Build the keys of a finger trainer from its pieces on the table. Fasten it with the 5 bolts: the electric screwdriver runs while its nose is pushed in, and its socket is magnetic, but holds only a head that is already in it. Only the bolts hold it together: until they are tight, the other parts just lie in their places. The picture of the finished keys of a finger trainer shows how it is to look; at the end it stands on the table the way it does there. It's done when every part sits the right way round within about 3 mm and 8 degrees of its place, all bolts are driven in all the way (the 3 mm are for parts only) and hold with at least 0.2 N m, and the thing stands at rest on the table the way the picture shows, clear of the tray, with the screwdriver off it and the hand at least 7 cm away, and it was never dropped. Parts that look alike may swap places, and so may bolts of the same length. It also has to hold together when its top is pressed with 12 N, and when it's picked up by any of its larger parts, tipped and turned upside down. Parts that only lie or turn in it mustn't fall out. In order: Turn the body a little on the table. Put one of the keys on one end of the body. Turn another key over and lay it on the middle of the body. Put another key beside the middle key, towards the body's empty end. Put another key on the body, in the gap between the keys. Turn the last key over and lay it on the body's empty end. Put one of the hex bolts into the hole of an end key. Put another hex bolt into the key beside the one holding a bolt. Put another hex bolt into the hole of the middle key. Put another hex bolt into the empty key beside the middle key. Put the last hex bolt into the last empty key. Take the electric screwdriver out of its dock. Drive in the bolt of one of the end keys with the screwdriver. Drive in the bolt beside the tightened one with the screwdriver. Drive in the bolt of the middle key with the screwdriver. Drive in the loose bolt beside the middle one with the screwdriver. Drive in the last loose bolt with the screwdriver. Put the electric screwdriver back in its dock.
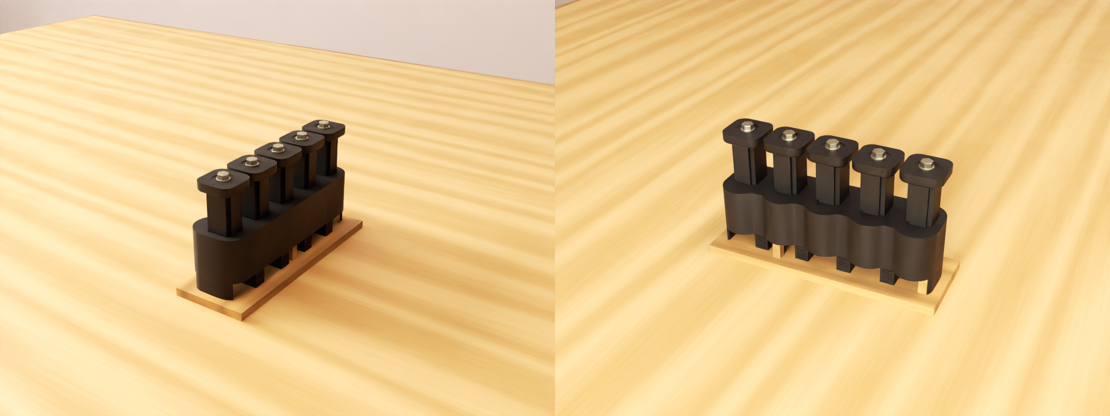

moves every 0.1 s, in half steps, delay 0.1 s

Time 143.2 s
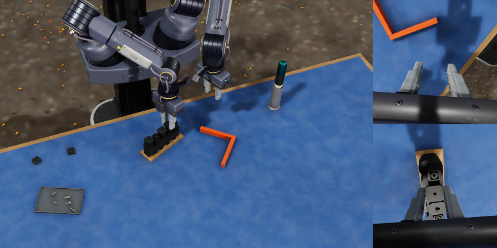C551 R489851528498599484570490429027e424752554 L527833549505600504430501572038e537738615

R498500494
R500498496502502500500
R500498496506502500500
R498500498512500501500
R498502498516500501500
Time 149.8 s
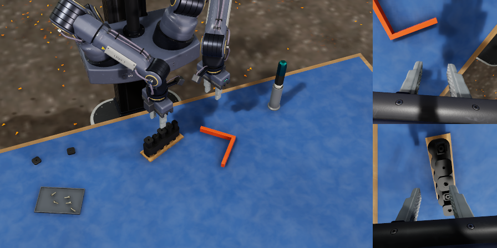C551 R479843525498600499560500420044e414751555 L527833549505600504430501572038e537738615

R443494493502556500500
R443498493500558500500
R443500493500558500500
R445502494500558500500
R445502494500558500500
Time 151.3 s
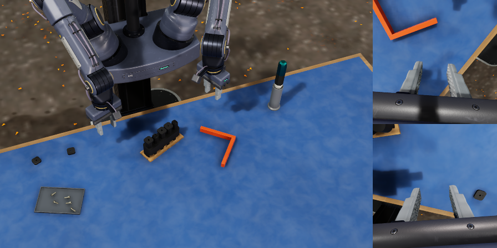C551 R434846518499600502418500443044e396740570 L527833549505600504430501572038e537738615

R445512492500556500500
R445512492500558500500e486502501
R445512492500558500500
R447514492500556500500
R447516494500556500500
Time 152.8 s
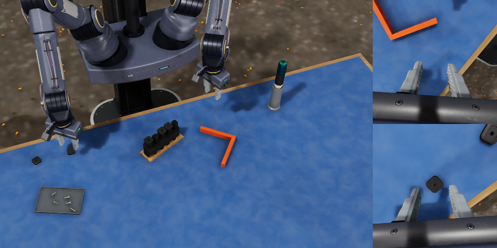C551 R402863514500600502406500534044e391745564 L527833549505600504430501572038e537738615

hold
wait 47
R500500502500502500500
R500502502500506500500
R500502500498514500500
R500504502498526500500
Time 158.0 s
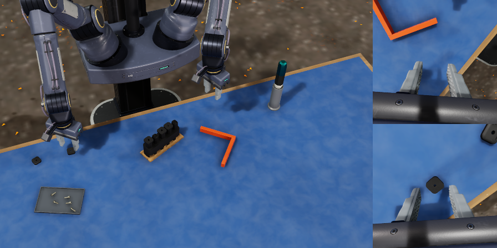C551 R402863514500600502407500537044e392745564 L527833549505600504430501572038e537738615

R500508502500538500500
R500510504500552500500
R500510502500564500500
R500508504500570500500
R500508502500570500500
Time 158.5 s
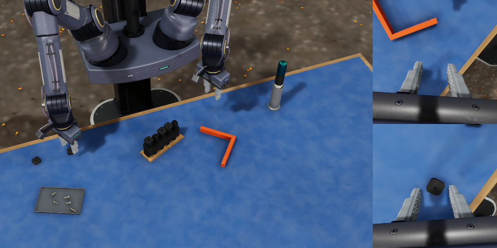C551 R402866514501600502432499573044e396745562 L527833549505600504430501572038e537738615

R500508502498560500500
R500510502498546500500
R500510504500532500500
R500508504500520500500
R502508502500510500500
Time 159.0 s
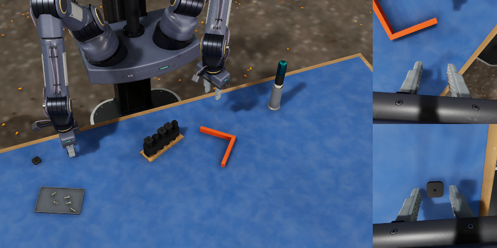C551 R402868515501600501469500595044e400746561 L527833549505600504430501572038e537738615

R500508502
R500508502
R500506502
R500504502
R500502500
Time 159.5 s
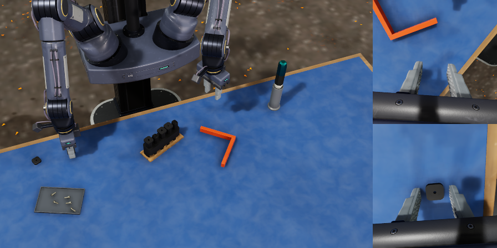C551 R402870515501600501472500596044e400747559 L527833549505600504430501572038e537738615

hold
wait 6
R500498502500500500460
R500498502500500500460
R500498502500500500460
hold
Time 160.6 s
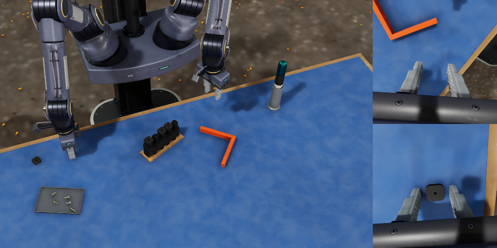C551 R402871515501600501472499596033e400747559 L527833549505600504430501572038e537738615

R500498502500500500467
hold
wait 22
R500492502e492498505
R502480502
R514460503498498500500
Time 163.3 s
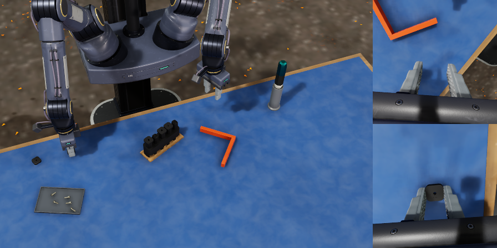C551 R402869515501600501472500596027e399746560 L527833549505600504430501572038e537738615

R532444503498496500500
R559438505498492500500
R581440505498488500500
R597446506496484500500
R601454506494480500500
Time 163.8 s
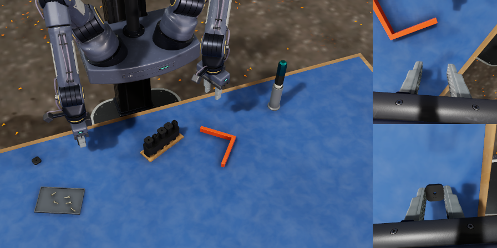C551 R416856515501600499466501594027e403740567 L527833549505600504430501572038e537738615

R605460506492478501500
R603464506492478501500
R605464506492478503500
R605464506492478503500
R605466508494478502500
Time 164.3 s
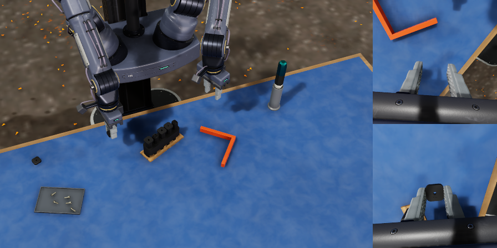C551 R445845516500600491446507584027e415736573 L527833549505600504430501572038e537738615

R607468505494478500500
R605474506494480500500
R607482507494482502500
R589502509494486502500
R563524507496492500500
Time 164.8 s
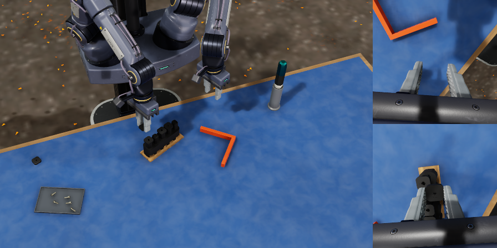C551 R470840517499599487434509574027e426737573 L527833549505600504430501572038e537738615

R536532503
R514526503e513514483
R502516502
R496506502500498500500
hold
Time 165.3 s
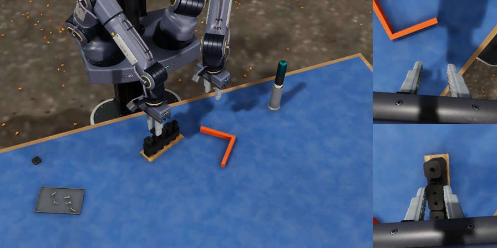C551 R477846517500599486432510573027e433741570 L527833549505600504430501572038e537738615

R498498502500500500500
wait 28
R500500500
R500504500
R500510500
R500512500
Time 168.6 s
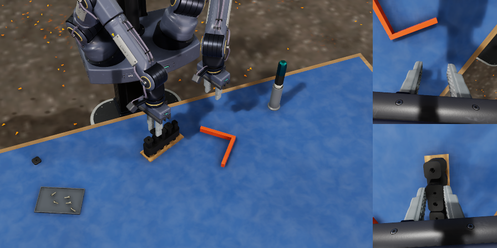C551 R477848517500599486432510572027e433741570 L527833549505600504430501572038e537738615

R500510500
R498510500
R498508502
R498506502
R500504502
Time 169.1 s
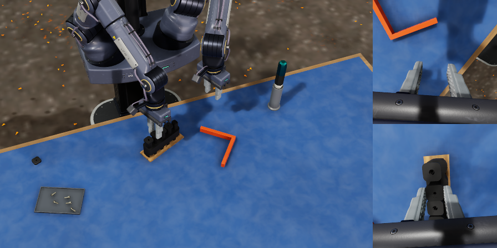C551 R477850517500599486432510572027e434742569 L527833549505600504430501572038e537738615

R500504502
R498504502
R498504502
R498498502
hold
hold
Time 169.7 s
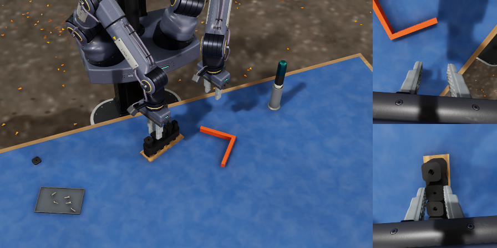C551 R477851517500599486432510572027e434742569 L527833549505600504430501572038e537738615

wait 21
R500498500500498500500
R500498498
hold
R500500498
R500500496502500500500
R498500494506500500500
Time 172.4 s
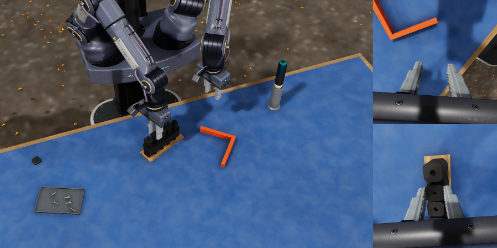C551 R477851516500599486431510572027e434743568 L527833549505600504430501572038e537738615

R498502496510500499500
R498502498514500499500
R498502498516500499500
R498502500516500499500
R498502502510500499500
